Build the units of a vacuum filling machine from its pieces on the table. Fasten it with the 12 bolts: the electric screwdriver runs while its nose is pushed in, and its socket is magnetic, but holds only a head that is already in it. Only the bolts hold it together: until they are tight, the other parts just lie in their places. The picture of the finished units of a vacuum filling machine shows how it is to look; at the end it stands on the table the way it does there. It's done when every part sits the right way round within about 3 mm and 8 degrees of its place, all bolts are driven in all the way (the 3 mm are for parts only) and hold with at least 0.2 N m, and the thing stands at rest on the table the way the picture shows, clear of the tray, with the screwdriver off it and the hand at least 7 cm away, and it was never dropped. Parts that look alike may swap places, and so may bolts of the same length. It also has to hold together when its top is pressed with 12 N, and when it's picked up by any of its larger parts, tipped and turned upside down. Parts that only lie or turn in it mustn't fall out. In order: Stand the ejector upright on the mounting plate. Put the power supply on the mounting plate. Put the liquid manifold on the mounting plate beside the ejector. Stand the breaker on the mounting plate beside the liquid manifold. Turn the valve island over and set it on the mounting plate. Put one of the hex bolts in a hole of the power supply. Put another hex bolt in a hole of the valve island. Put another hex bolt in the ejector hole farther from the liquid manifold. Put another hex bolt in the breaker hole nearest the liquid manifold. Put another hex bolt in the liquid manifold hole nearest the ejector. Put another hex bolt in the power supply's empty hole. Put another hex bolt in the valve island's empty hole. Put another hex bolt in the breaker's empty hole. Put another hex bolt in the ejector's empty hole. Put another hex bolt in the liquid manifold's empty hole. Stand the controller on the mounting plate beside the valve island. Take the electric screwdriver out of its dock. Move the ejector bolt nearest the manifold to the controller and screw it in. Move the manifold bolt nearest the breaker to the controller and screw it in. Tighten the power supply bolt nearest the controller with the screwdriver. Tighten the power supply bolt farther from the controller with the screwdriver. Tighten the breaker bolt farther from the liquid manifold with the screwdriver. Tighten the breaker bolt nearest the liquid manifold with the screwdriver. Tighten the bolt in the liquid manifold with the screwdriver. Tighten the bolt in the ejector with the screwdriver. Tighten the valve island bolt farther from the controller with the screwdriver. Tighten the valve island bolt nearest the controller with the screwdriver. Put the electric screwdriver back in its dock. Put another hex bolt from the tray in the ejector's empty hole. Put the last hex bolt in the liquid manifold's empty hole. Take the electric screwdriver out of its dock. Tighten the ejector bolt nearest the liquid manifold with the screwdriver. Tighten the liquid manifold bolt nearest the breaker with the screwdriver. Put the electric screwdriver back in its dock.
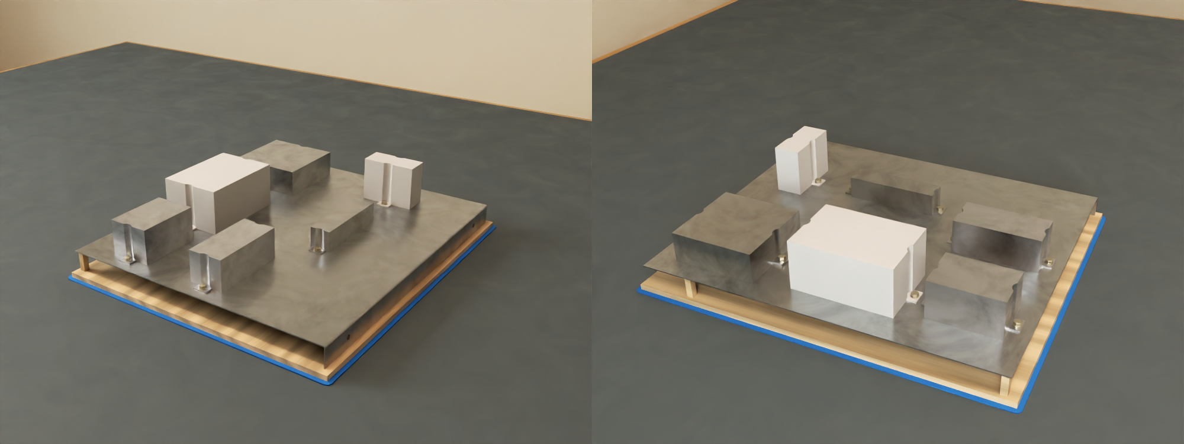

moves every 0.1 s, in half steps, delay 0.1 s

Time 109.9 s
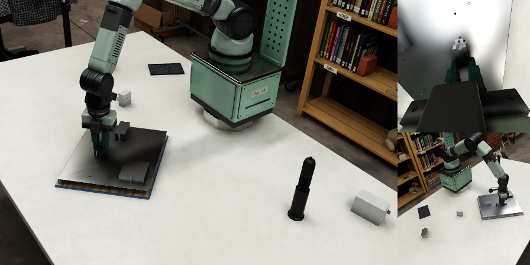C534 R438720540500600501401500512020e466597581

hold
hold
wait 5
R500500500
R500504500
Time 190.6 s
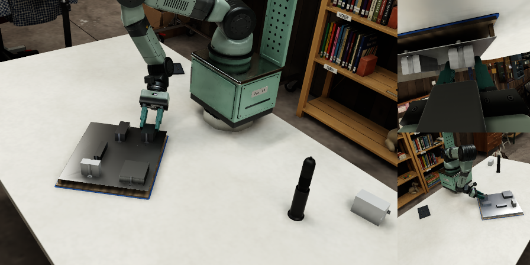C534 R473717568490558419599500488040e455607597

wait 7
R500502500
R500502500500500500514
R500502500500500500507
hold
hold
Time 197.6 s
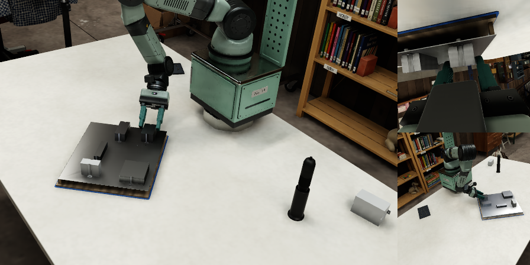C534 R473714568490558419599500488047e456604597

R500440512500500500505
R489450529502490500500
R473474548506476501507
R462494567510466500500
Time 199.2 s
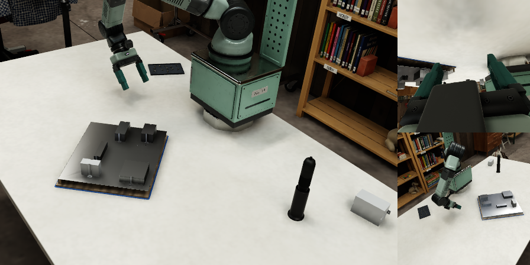C534 R456712638547579461564501577090e454602616

R512512604507462509500e494514525
R519512603507462509500
R525512602506462511504
R529510600504464511500
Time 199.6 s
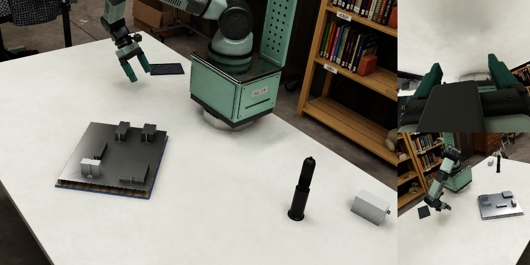C534 R460715660549584478539501592094e453604623

R534510599504462511500
R539512594504464511500e502500535
R543512593504464511500
R547512589502464511500
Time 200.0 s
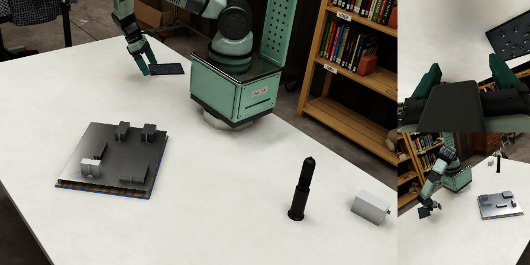C534 R469717681546588493513501599094e454604632

R550510586502464511500
R548508577502468511500
R545508571501470508500
R533506554501476506500
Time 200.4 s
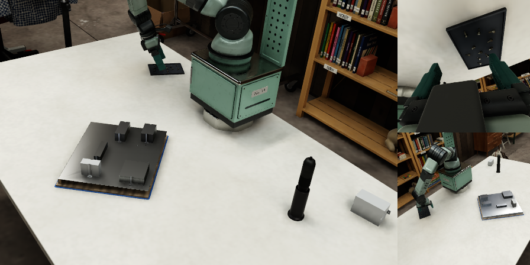C534 R479719698540592504488501599094e458601646

R524504539501484504500
R511502518502492502500
R503500507
hold
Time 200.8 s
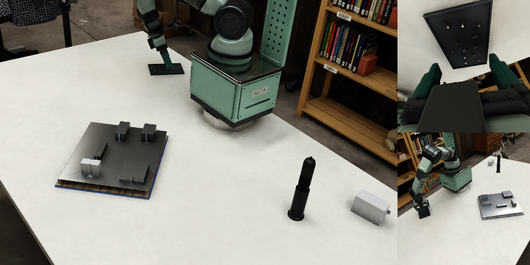C534 R482720703538592508480500598094e460600650

hold
hold
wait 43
R498502500497500506494
R494504497495500515500
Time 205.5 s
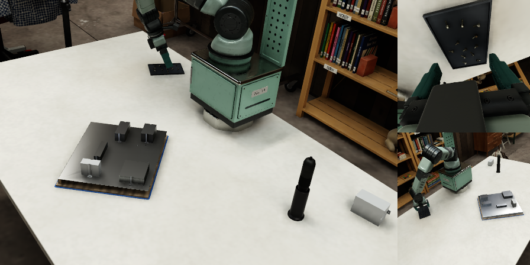C534 R482720703536593507480501598091e461599651

R491504494491498529483
R485506493486496544500
R481504495485496552485e618440618
R479502492487496551500e627458613
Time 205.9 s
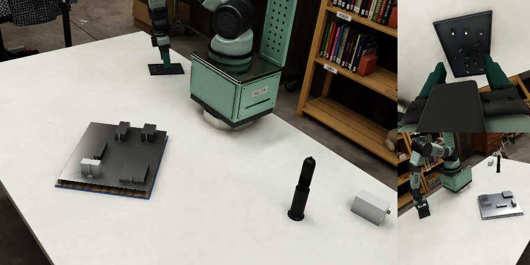C534 R479721702508600499477503597060e478588670

R481500493487496551484e641478614
R483498495488496547500
R485498495486496544500
R485498493486496544486e663538591
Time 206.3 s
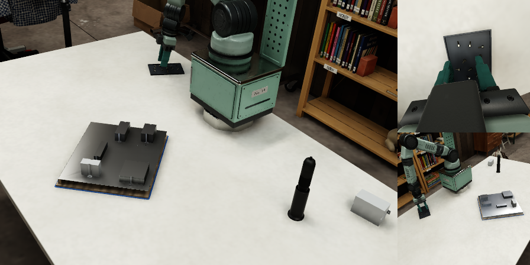C534 R475721700474596490473503596044e508587692

R483498493485496552500
R479496490484496558486
R479492492484496560500
R481490493484496558494e645610529
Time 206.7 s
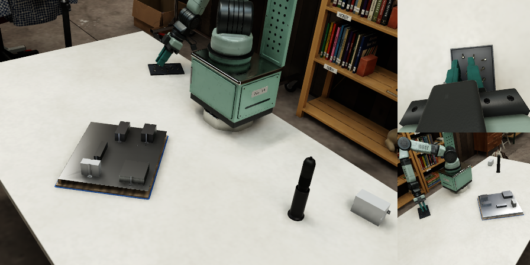C534 R471720699440577479469502595017e545604707

R487492494488498547500
R492494497492498533500
R496498497495498517500
R498500498
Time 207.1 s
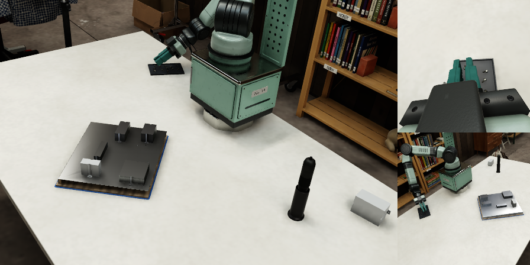C534 R469719698423558473467500594011e561618708

hold
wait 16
R500502500
R496508497
R491518494
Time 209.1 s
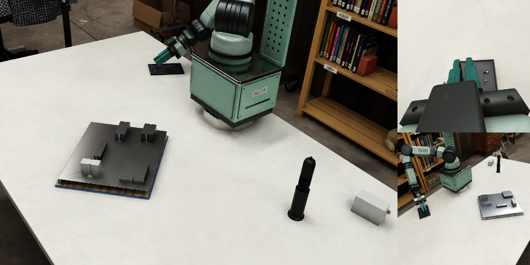C534 R469719698423558473467500594011e561619708

R489524494
R489526496
R490522496
R496514497e510524500
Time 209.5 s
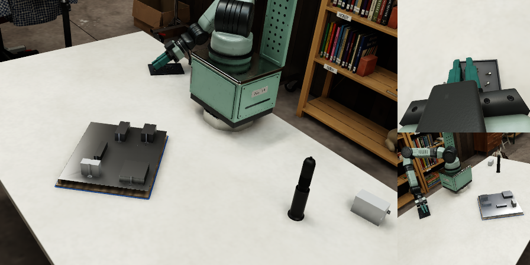C534 R467725696423557473467500594011e560625710

R500510500
R500508500
hold
hold
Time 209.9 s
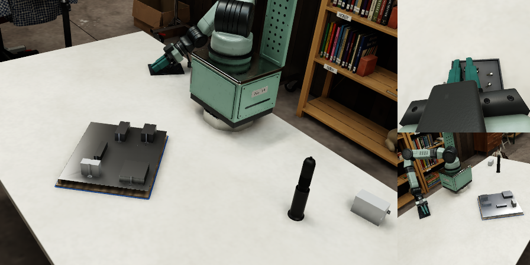C534 R467727696423557473467500594011e561628710

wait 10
R500500500500500500497
R500500500500500500507
hold
R500500500500500500497
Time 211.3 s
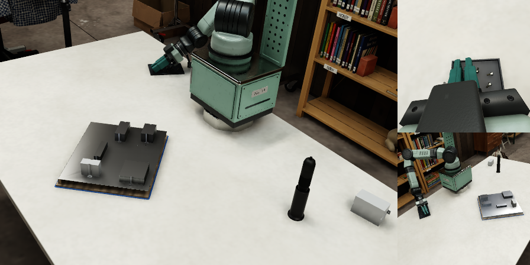C534 R467727696423558473467500594007e561628710

R500500500500500500497
hold
hold
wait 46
R500488500
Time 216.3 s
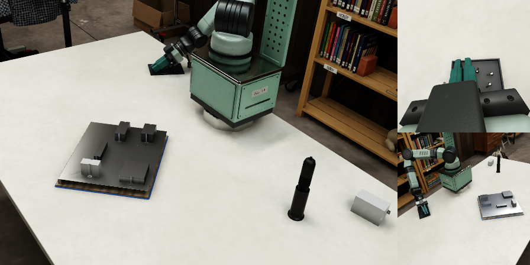C534 R467727696423558473467500594006e561628710

R498472498
R492460486501496496500
R485454469502490490500
R471460442501482480500
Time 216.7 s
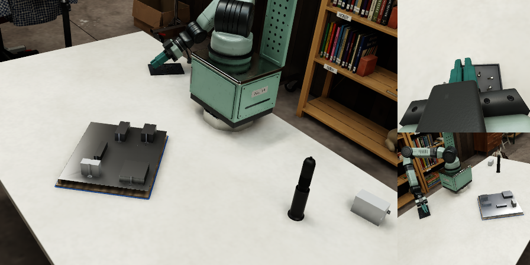C534 R465719693426560471464500593006e558619709

R461474420503474472500
R457482407503472468500e338404474
R459484408504476464500
R463486408507484461500
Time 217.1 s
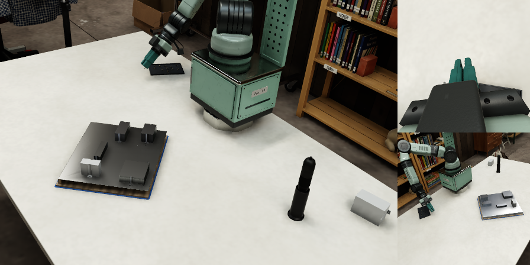C534 R456714674448576461448509585006e526598704

R467488411508492457500e335414400
R471490420509500457500
R474492428511508459500e368440372
R477494433511512461500
